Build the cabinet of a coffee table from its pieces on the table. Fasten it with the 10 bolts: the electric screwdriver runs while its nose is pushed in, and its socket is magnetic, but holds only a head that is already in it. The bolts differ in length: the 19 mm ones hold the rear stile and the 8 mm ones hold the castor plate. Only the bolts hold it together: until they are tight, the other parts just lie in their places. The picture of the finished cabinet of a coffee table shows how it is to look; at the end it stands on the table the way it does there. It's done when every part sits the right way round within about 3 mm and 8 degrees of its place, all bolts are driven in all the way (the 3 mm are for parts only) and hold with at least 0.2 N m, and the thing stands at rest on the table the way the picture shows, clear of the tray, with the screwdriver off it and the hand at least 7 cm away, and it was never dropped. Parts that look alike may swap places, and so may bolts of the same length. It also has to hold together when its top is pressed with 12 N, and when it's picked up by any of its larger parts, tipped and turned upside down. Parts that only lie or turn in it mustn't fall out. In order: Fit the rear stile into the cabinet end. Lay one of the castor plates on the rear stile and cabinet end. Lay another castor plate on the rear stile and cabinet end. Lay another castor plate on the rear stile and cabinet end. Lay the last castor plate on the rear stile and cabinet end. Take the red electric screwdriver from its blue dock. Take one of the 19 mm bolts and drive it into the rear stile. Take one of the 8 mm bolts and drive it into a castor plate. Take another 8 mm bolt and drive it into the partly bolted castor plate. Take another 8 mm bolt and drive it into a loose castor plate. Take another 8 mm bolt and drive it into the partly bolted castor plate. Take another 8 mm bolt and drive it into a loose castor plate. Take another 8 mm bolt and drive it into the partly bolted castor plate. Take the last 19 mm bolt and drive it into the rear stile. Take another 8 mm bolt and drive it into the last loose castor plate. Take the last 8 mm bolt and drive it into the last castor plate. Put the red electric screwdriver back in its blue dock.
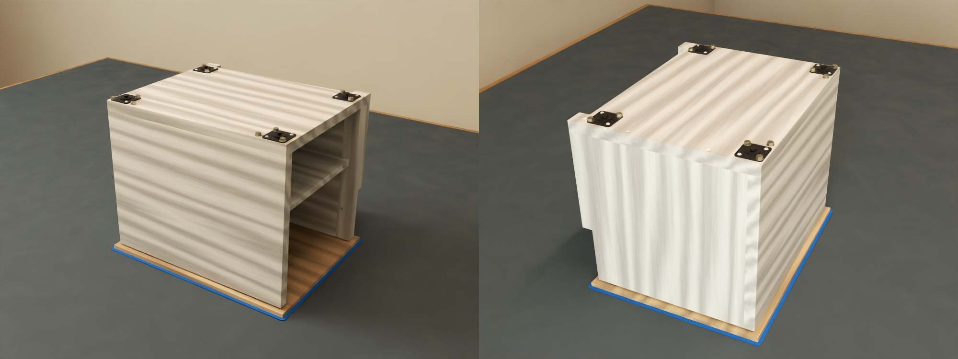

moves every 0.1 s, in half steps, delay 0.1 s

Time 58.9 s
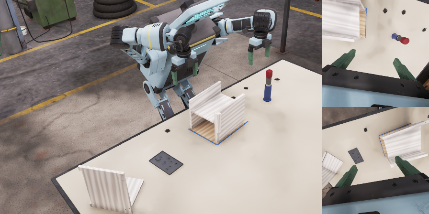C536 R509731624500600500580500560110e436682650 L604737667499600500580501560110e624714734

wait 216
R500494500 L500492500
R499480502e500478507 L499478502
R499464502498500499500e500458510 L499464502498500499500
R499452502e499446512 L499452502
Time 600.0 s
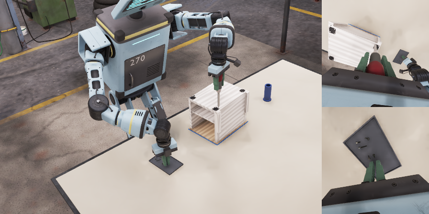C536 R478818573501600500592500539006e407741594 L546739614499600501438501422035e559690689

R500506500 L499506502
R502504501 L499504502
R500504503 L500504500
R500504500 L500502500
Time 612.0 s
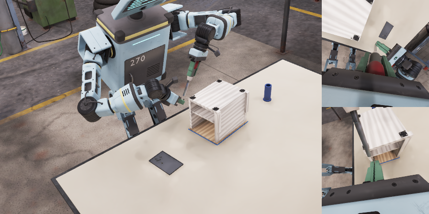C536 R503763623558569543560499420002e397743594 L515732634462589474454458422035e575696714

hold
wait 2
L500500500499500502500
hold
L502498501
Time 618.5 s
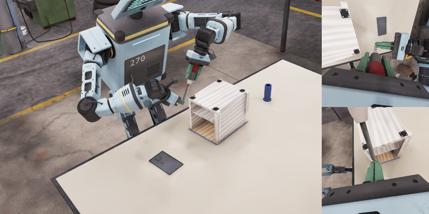C536 R503763623558569543560500420002e397743594 L515735631462589473413456477035e575700711

L500500500472564480500
L500500500505490504500
L500500500529432521500
L500500500540410527500
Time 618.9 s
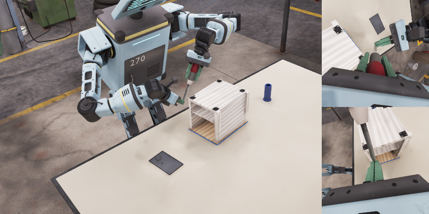C536 R503763623558569543560499420001e397743594 L515736631462588473410458488035e575701711

L499500502542408528500
L499500502542408528500
L499500502534422525500e499482504
L500498500518458513500
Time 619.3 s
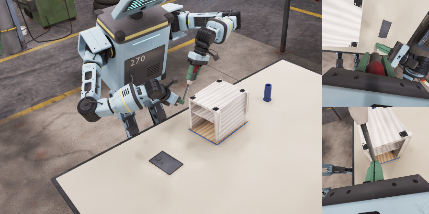C536 R503763623558569543560500420001e397743594 L515736631462589473449456426035e575698712

L500498500
hold
hold
hold
hold
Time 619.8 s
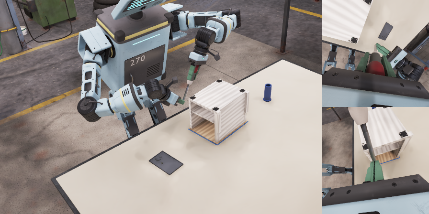C536 R503763623558569543560499420002e397743594 L515736631462589473453457423035e575697712

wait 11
R500502500500500500514
R500502500500500500510 L502498501
L502496501
hold
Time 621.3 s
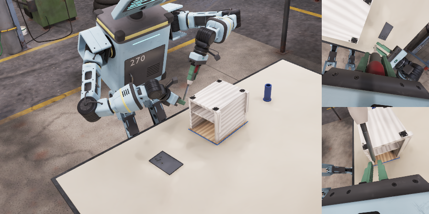C536 R503763623558569543560500420012e396743594 L515735631462589474453457423035e575697712

R497496498 L503492502
R491488496 L506484505
R481486486500504503500 L520478517502500497500
R470490473505510511500 L536480536506502492500
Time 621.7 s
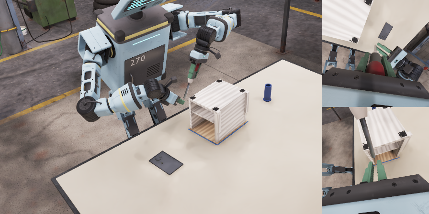C536 R501761621558569543559500419012e394742593 L517733633463589474453458422035e575696714

R467510464508522523500 L552488555511504485500
R466540458513534537500 L566496570512504479500
R467560454516544543500 L574502578514504478500
R471564452513550544500 L575502581515504479500
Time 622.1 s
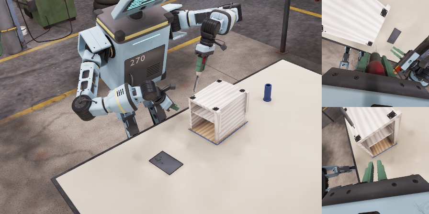C536 R494766614551578537540517410012e391739593 L529731645473595482447469421035e578693722

R469564450511552543503 L573500580516504477500e511486560
R466564451509552541500 L572500582516506477500
R466564451508554540496 L568502579516506477500
R468560449503558540500 L566504573515504479500
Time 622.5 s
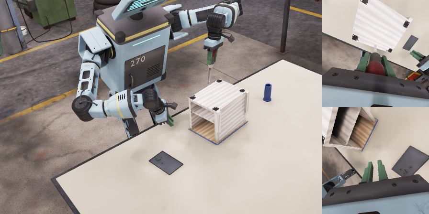C536 R487782601534590525488531406012e391740592 L546732665491599495440491421035e580692739

R465566450500558537500 L555516557512504484500
R465566450498560533500 L536526536507502490500
R464566454497560532500 L517528517505500494500
R464562454495560531500 L506524505e499502504
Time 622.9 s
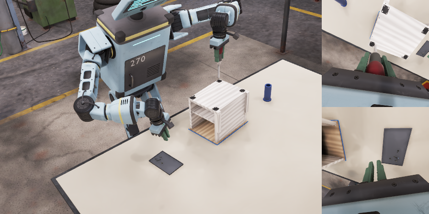C536 R479797590517598513440521422010e393741593 L554737674499600501438501421035e581694746

R466560455492560529500 L502518501
R469556458490556525500
R474558471490544520500
R484548478492528511500
